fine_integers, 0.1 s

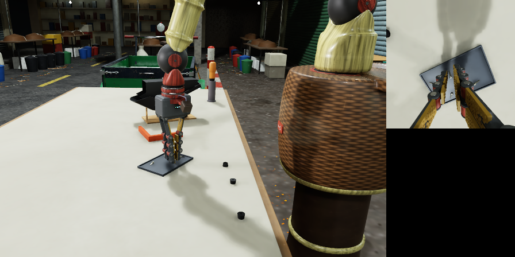R 541 126 32, 0 -1 -100, 84 55 0, 12. Base. Camera 467 991 400, 2 -95 -31, -100 -2 1
54115,12636,3244,14939,27624,-95,1222,0,0,0

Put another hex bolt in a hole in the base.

54216,12589,2617,14942,27635,-64,1223,-2,-2,1
